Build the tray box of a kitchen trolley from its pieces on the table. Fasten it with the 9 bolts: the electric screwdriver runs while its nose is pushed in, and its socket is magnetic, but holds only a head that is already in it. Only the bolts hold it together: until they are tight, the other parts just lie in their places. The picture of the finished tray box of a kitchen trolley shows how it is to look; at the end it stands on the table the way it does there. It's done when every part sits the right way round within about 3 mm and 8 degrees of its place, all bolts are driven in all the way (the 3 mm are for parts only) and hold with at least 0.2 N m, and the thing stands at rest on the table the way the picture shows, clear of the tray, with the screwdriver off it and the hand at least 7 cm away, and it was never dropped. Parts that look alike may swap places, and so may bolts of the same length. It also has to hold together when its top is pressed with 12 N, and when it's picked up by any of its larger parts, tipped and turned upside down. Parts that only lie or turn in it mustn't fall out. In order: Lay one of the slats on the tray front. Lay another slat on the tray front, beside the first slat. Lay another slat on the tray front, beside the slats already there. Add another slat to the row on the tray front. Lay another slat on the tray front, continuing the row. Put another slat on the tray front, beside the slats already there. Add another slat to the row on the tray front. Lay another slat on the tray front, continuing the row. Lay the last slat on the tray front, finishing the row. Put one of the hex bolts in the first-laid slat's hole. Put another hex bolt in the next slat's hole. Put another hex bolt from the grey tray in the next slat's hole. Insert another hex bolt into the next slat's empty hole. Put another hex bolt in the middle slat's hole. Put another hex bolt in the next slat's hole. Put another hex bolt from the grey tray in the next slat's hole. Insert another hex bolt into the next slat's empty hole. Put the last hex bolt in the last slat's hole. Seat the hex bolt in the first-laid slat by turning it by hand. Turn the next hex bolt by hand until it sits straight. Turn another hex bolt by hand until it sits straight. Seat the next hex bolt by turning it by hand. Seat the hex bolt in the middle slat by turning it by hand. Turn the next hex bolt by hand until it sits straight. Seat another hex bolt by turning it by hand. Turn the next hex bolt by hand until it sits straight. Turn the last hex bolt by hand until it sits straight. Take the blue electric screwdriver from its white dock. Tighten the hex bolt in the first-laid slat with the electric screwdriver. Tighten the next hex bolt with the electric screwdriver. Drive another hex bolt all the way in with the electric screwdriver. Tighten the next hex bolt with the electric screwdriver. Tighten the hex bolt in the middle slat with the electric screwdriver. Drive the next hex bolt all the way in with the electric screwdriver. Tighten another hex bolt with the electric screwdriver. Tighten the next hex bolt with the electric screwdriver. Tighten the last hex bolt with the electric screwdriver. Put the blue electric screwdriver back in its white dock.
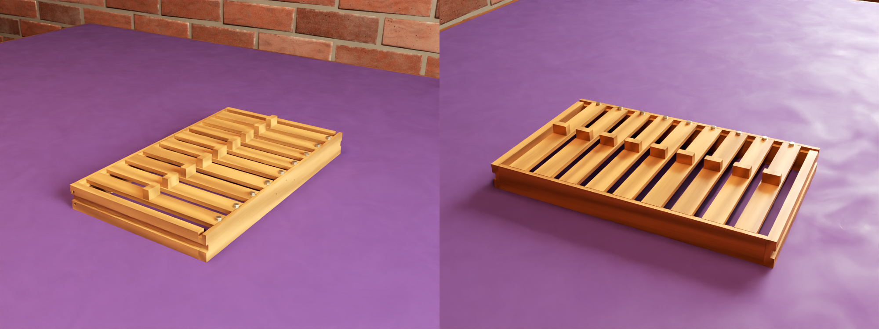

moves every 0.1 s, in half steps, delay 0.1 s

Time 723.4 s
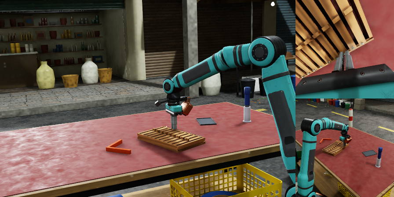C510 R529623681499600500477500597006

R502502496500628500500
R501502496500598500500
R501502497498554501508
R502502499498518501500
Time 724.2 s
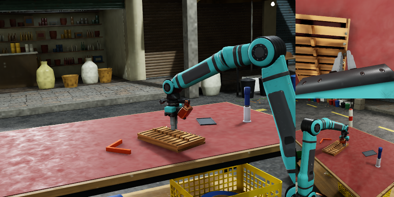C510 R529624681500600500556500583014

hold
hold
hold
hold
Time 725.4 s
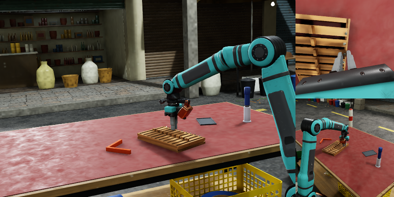C510 R529624681500600500556500583014

hold
hold
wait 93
R502494499
R502488499
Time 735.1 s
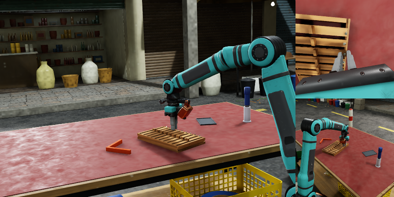C510 R529624681500600500556500583014

R502484499500484500500
R502482499501444502500
R500486500501404502500
R498490501502380504500
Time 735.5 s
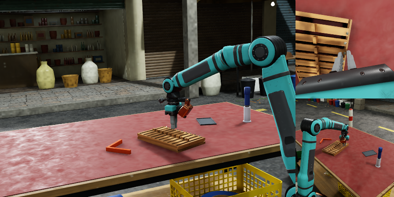C510 R529622681499600500546500589014

R497494503499374504500
R496496504499374506500
R498496506498374506500
R496498505496376507500
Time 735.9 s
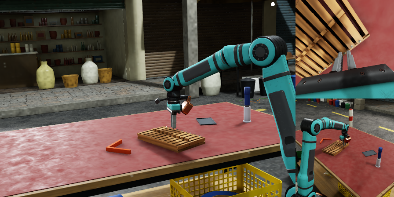C510 R528621682496600499473500596014

R495498504494378508500
R494498508491378505500
R494496508490376504500
R493496508488374503500
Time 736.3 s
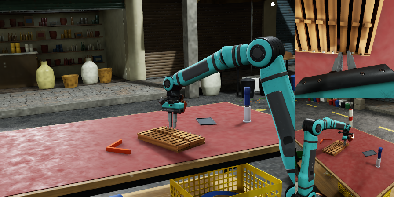C510 R527621683495600492413500550014

R492496507488374502500
R493496507488374500500
R493496508488374495500
R496496507489374493500
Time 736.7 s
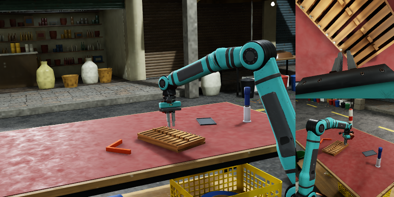C510 R526620684504599484403500474014

R496498507491374491500
R497496508493374492500
R495496507495374491500
R497496506498374492500
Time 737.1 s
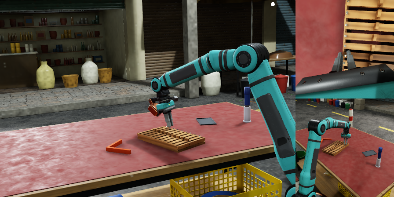C510 R524620686520597488451500413014

R497498505500374494500
R500498502500374496500
R500502500500386496500
R500506500501426498500
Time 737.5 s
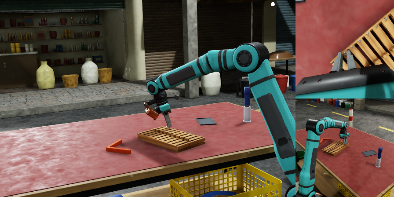C510 R524620687526596507527499404014

R502512501
R502510501
R503506499
R503500499500500500500
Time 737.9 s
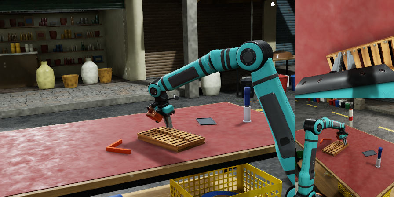C510 R524623687524596515556499417014

R503498499500500500493
hold
hold
hold
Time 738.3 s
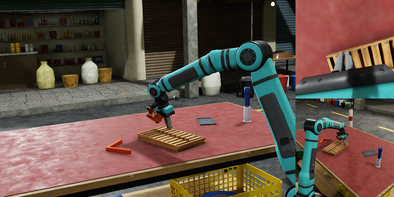C510 R524623687524596515556499417006

R503498499499488502497
R503498499496452507500
R504496498489416512500
R506498499484394513508
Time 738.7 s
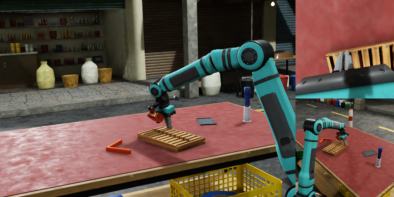C510 R524623687519597517569499428005

R503498500481390509500
R503498501480390505500
R501498502479390502500
R500498502479386498500
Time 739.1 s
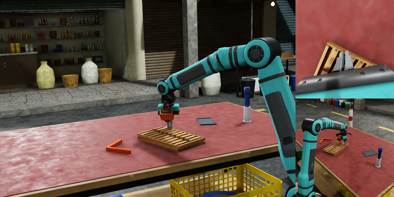C510 R524623687503599512599499488005

R500498502480384495500
R500498500484410496500
R501498498491450497500
hold
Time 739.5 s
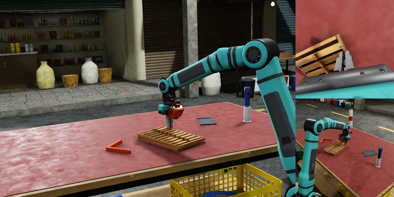C510 R524623688500600501587500549006

hold
hold
hold
hold
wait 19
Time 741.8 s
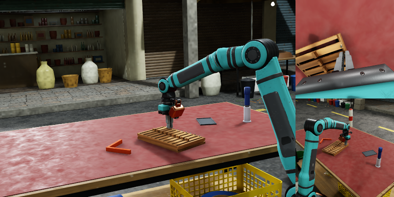C510 R524623688500600501586499552006

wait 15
R504496498
hold
R504498498
R503500499
hold
R502500501500528500500
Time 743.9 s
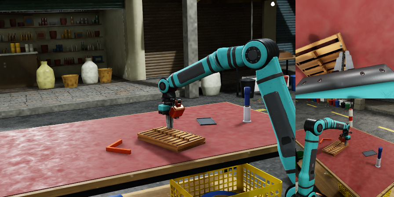C510 R524623687500600501586499552006

R502500501499574502500
R503502499499612502500
R503500499499630502500
R502500498500632502500
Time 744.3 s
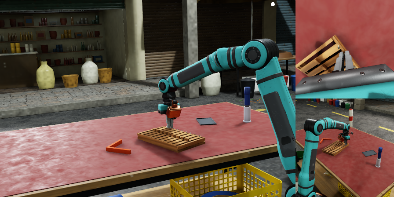C510 R524623688500600500598500518006

R502500498500632502500
R501500498500630502500
R501500497501628502500
R502500499501628502500
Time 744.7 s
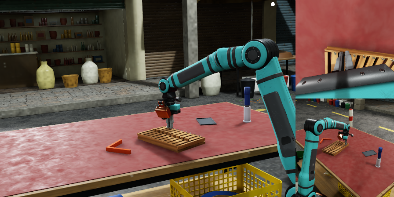C510 R524623687500600500580500440006

R501500499501630501500
R501500498502632501500
R501500498500634500500
R500500498500634500500
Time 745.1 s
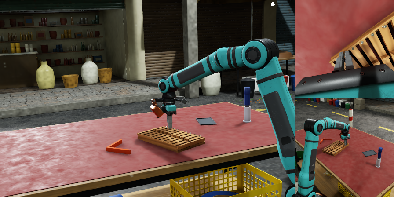C510 R524623687500600500512500401006

R502500500500634500500
R502500499503634501500
R502500499503634501500
R502500499501634502500
